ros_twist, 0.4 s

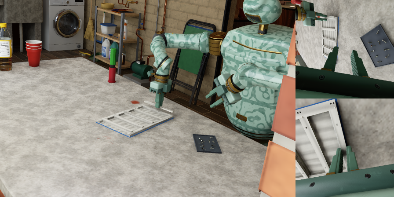R 412 -294 799, 0 -1 -100, -97 -23 1, 10. L 443 46 943, 0 -71 -71, 0 71 -71, 31. Base. Camera 1509 930 1415, -60 -72 -34, -78 61 9

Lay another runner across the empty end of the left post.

right_twist: {linear: {x: 0.007, y: -0.014, z: -0.038}, angular: {x: 0.00, y: 0.00, z: 0.00}}
right_gripper: {position: 0.000}
left_twist: {linear: {x: 0.000, y: 0.000, z: 0.000}, angular: {x: 0.00, y: 0.00, z: 0.00}}
left_gripper: {position: 0.031}
cmd_vel: {linear: {x: 0.000, y: 0.000}, angular: {z: 0.000}}
